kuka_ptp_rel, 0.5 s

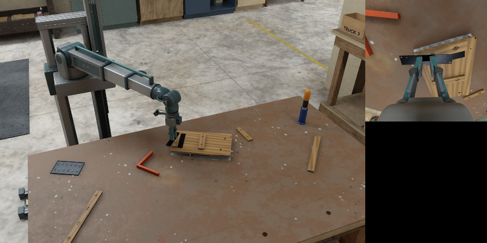R joints -33 87 150 148 0 -87 -14, 688 408 98, 1 -1 -100, -73 68 -1, 17. Torso joints 640. Base. Camera 2114 -33 1209, -78 27 -56, 34 94 -2

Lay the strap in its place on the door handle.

PTP_REL {A1 -4.83, A2 0.35, A3 45.3, A4 45.4, A5 -0.27, A6 -0.23, A7 -1.60}
GRIP(9.1)
